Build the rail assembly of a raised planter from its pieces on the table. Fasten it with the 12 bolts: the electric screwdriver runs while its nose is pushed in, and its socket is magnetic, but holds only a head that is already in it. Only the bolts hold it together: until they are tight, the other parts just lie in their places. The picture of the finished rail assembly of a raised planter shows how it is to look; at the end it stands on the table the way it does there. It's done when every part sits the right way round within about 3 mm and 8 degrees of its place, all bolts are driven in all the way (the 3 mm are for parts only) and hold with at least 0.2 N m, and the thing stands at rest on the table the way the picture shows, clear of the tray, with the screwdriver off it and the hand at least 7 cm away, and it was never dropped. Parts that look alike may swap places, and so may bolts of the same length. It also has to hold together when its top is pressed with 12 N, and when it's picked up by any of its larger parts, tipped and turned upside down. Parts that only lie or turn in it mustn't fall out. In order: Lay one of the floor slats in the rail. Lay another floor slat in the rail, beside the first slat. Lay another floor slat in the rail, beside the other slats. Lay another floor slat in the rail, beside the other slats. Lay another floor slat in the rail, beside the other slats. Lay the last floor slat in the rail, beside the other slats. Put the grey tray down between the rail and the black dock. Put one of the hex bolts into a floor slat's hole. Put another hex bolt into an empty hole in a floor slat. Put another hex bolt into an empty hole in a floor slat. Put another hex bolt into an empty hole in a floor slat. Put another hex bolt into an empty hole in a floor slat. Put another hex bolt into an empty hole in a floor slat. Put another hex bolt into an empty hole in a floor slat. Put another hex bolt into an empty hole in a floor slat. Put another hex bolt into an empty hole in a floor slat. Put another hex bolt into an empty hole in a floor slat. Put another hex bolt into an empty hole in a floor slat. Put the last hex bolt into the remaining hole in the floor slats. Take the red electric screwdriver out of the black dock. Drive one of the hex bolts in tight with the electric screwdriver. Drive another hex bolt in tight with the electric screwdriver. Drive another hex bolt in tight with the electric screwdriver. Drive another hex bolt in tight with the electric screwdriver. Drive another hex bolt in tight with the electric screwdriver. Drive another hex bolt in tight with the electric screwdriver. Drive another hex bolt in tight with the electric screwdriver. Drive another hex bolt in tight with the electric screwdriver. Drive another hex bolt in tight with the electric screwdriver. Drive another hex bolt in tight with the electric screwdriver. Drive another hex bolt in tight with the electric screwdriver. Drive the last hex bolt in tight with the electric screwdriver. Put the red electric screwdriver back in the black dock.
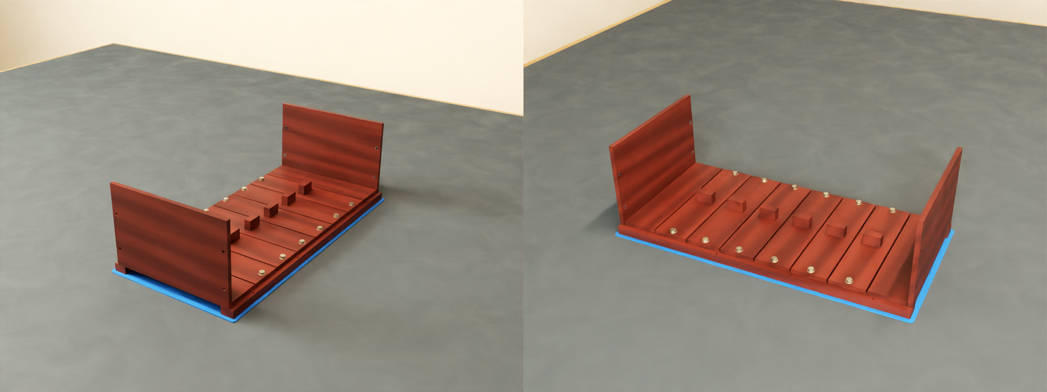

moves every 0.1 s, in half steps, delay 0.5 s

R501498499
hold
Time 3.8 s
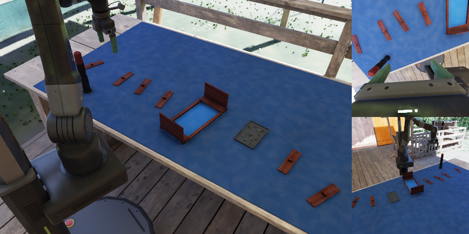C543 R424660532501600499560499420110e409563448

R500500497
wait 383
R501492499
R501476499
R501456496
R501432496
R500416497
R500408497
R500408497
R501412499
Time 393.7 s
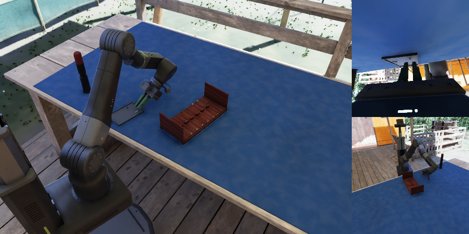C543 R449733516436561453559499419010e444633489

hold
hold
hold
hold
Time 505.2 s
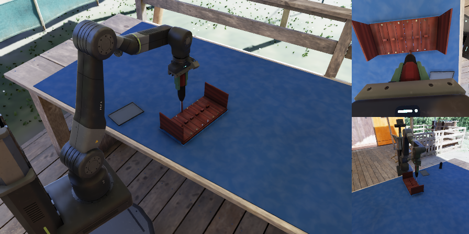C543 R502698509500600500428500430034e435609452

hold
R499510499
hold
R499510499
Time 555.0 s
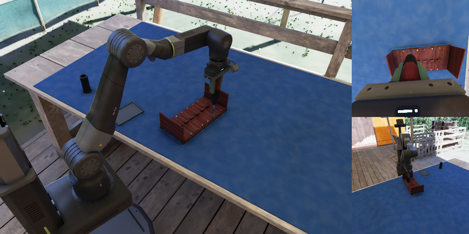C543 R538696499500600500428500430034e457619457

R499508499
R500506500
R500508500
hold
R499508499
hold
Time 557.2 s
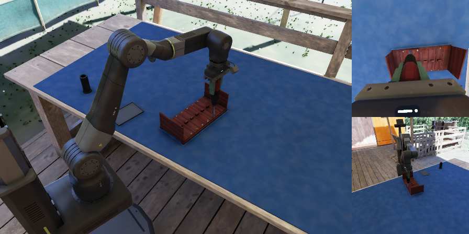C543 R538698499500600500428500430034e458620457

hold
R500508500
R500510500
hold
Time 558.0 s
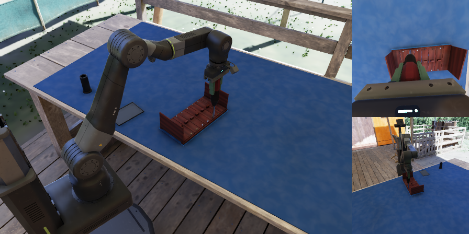C543 R538698499500600500428500430034e458620457

hold
hold
R499508499
hold
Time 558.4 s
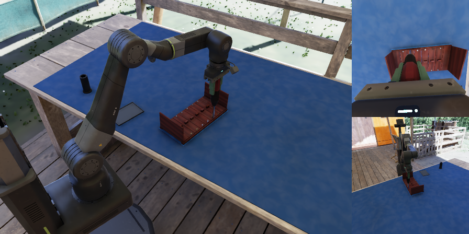C543 R538698499500600500428500430034e458620457

hold
R499508501
hold
R500510500
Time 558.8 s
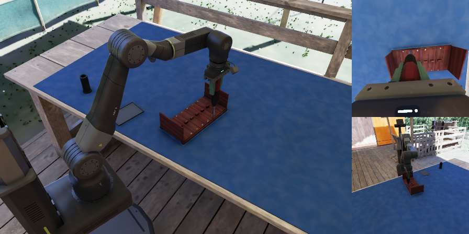C543 R538698499500600500428500430034e458620457

hold
hold
hold
hold
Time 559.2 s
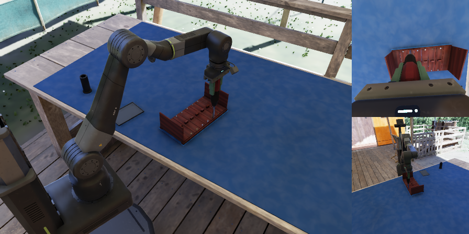C543 R538698499500600500428500430034e458620457

R497508500
hold
hold
R500508500
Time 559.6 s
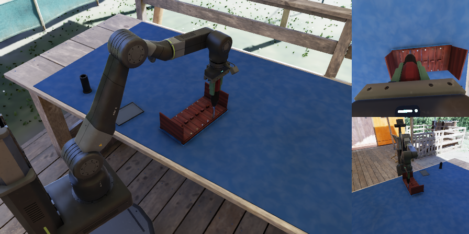C543 R538698499500600500429500430034e458620457

hold
hold
hold
hold
hold
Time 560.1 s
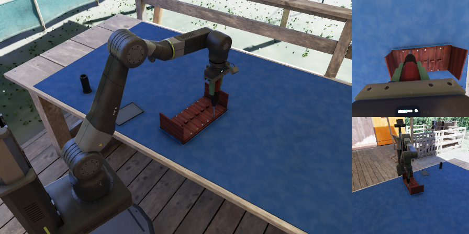C543 R538698499500600500428500430034e458620457

hold
hold
hold
hold
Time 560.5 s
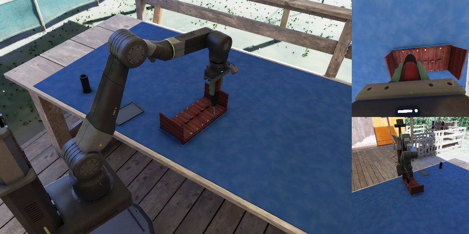C543 R538698499500600500428500430034e458620457

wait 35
R499496501
R499468501
R494452497
R486462486
R475484477
R471498472
R474502475
R483504483
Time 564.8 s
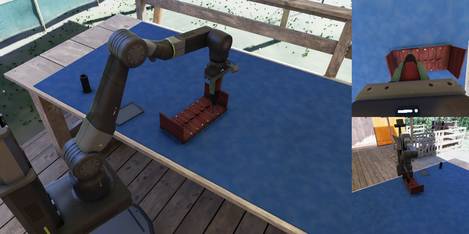C543 R538696499500600500428499430034e458620457

R488506492
hold
R497498497
hold
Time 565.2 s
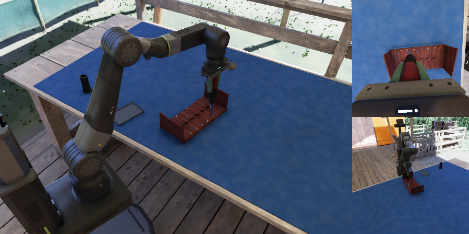C543 R534692495500600501428501430034e453616453

hold
hold
hold
hold
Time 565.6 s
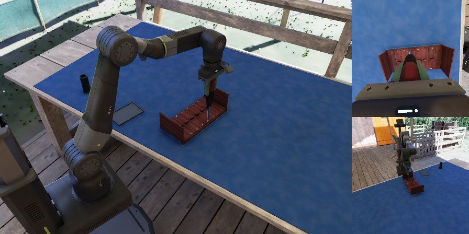C543 R532694493500600500428501430034e451614451

hold
hold
hold
hold
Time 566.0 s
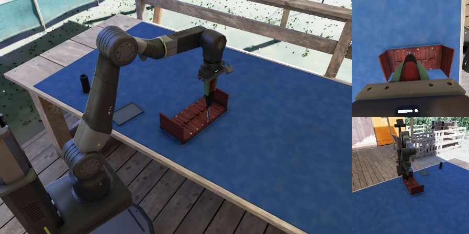C543 R532694493500600500428500430034e451614451

hold
hold
hold
hold
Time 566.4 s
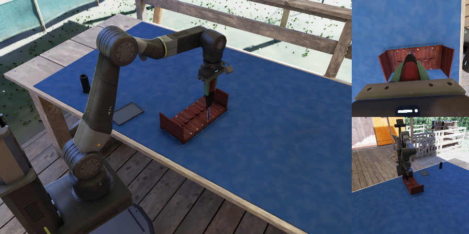C543 R532694493500600500428500430034e451614451

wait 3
R499500499
R497504497
R498506496
R500504497
R499502499
hold
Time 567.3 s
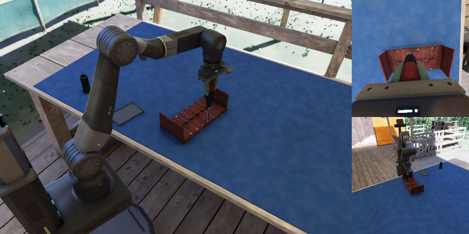C543 R532694493500600500428500430034e451614451

hold
R499498499
hold
hold
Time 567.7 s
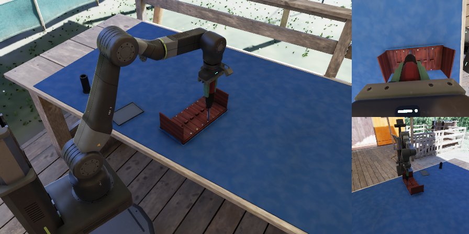C543 R532696492500600500428500430034e451614451

hold
R499498499
hold
R499500499
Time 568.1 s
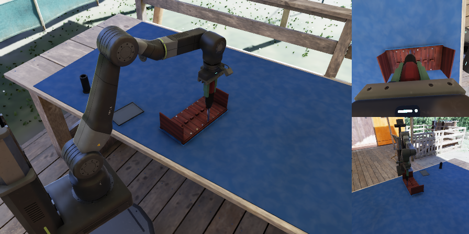C543 R531696492500600500428500430034e451614451

R500504497
R500508497
hold
R499506499
R499506499
R499506499
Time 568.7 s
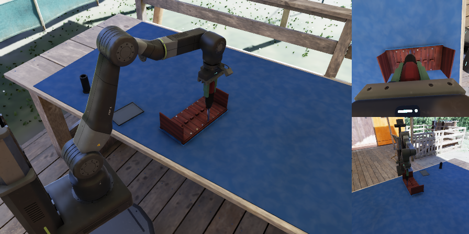C543 R531696492500600500428500430034e451614451

R499506499
R499506499
R499506499
R499506499
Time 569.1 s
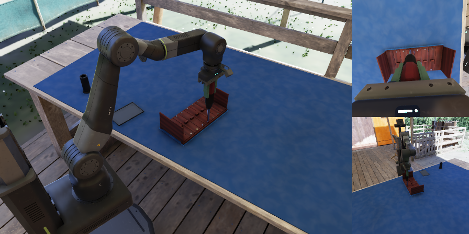C543 R532697492500600501428500430034e452614451

R499506499
R499508499
hold
hold
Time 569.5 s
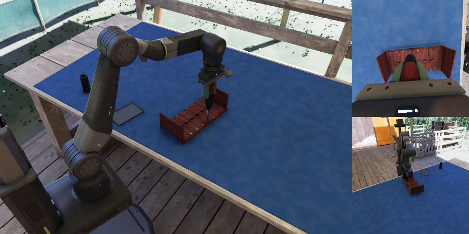C543 R531697492500600501428500430034e452614451

R499508499
hold
R499508499
hold
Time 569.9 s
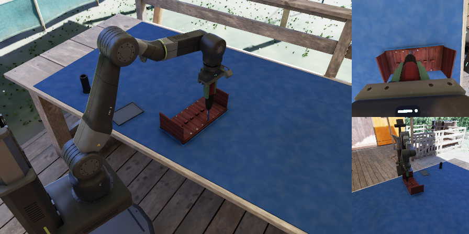C543 R531697492500600501428500430034e452614451

R499510499
hold
R499508499
hold
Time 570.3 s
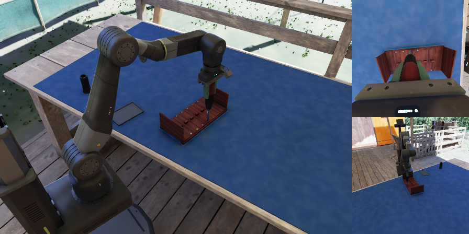C543 R531698492500600501428500430034e452614451

hold
R499508499
hold
hold
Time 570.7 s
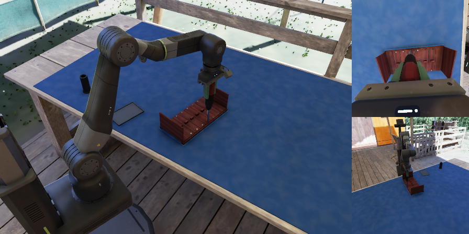C543 R531698492500600501428501430034e452614451

R499510499
hold
hold
R500508500
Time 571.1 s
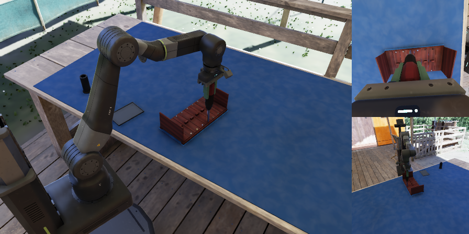C543 R531698492500600501428501430034e452614451

hold
hold
R499508499
hold
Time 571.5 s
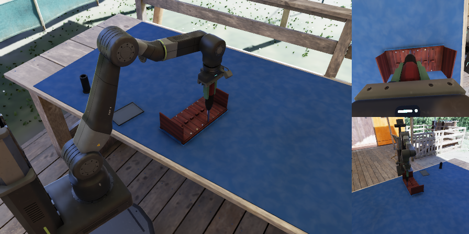C543 R531698492500600501428501430034e452614451

R499510499
hold
R499508499
hold
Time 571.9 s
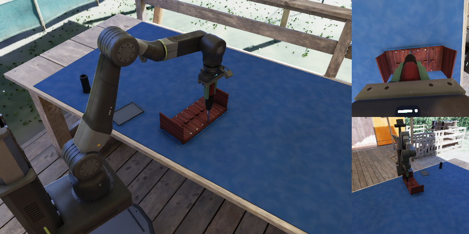C543 R531698492500600500428500430034e452615452

hold
hold
R499508499
hold
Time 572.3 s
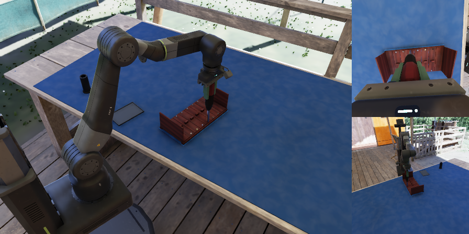C543 R531698492500600501428501430034e452615452

hold
R500508500
hold
R499508499
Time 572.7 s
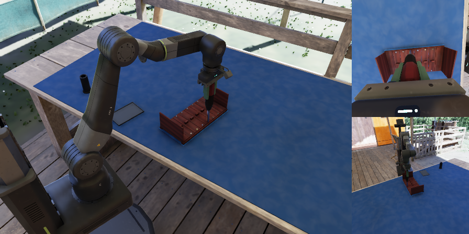C543 R531698492500600501428501430034e452615451

hold
hold
hold
hold
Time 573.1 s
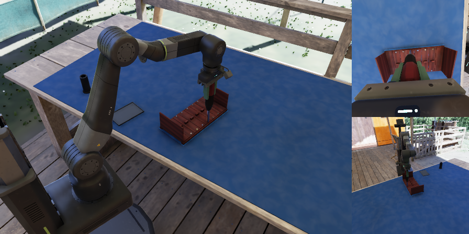C543 R531698492500600500429500430034e452615452

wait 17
R499498499
R499470499
R494452494
R484462485
R475484477
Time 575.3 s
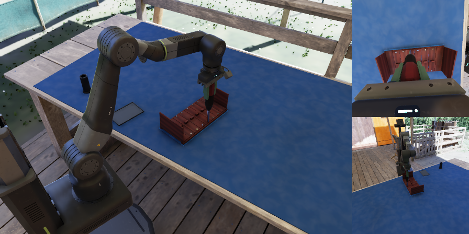C543 R531698492500600501428501430034e452615451

R473498474
R474502475499500501500
R481504482
R490506490
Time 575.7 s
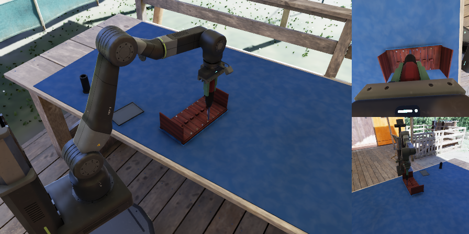C543 R531692491500600500428500430034e450614450

hold
R497498500
hold
hold
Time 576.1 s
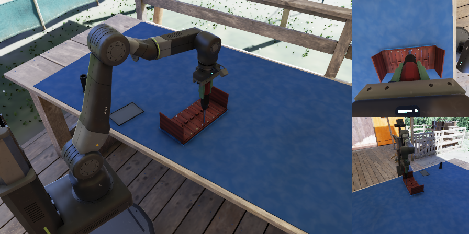C543 R526693486500600500428500430034e446611446

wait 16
R499502499
R499506499
R499506499
R499504499
R499502499
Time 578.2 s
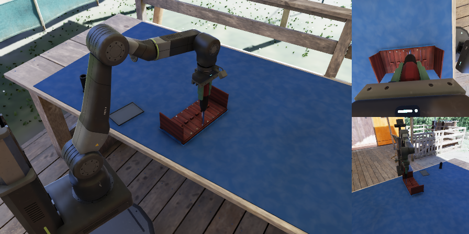C543 R525694486500600500428500430034e445610446

R499502499
R499506499
R499508499
hold
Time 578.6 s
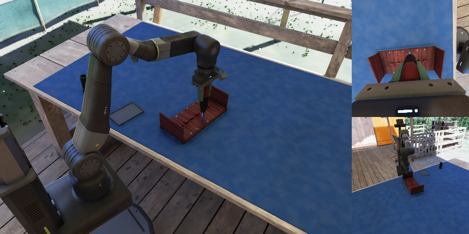C543 R525696486500600500428500430034e445610446

R499506499
R499506499
R499506499
R499506499
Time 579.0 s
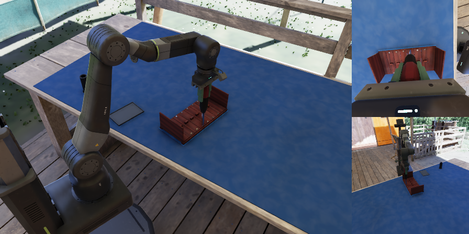C543 R525696486500600500428500430034e446610446

R499508499
hold
hold
R499506499
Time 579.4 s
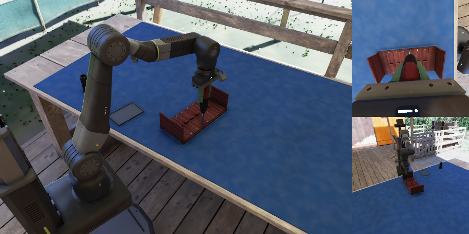C543 R525697486500600500428500430034e446611447

R499508499
hold
hold
R499508499
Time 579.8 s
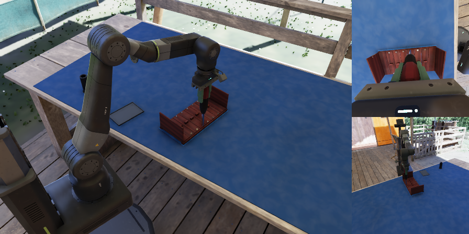C543 R525697486500600500428500430034e446611447

hold
R499508499
hold
R499510499
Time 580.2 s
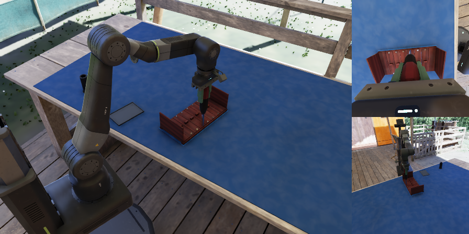C543 R525698486500600500428500430034e446611447

hold
hold
hold
hold
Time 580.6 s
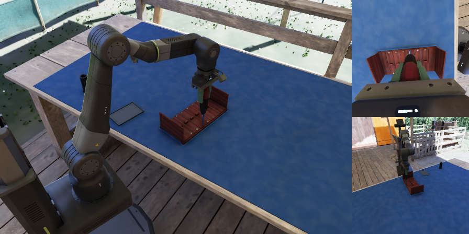C543 R525698486500600500428500430034e446611447

hold
hold
hold
R499510499
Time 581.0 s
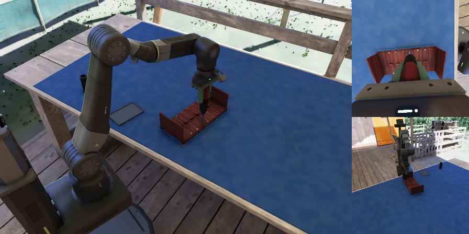C543 R525698486500600500428500430034e446611447

hold
hold
hold
hold
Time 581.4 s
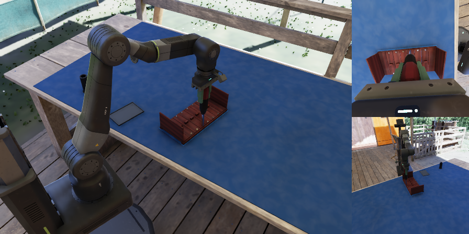C543 R525698486500600500428500430034e446611447

hold
hold
R499510499
hold
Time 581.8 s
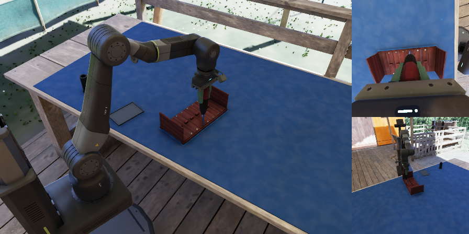C543 R525698486500600500428500430034e446611447

hold
hold
hold
R500510500
